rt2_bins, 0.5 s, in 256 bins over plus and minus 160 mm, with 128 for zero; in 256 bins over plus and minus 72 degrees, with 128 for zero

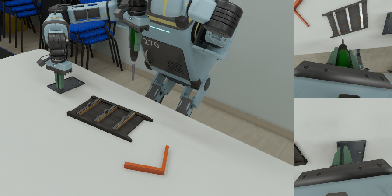R 507 -249 793, 0 -1 -100, 19 -98 1, 8. L 410 91 1056, 0 0 -100, -32 -95 0, 31. Base. Camera 1242 784 1461, -70 -51 -50, -63 77 8

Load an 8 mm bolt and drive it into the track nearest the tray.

0 127 128 120 128 128 128 234 128 128 128 128 128 128 255 128 128 128
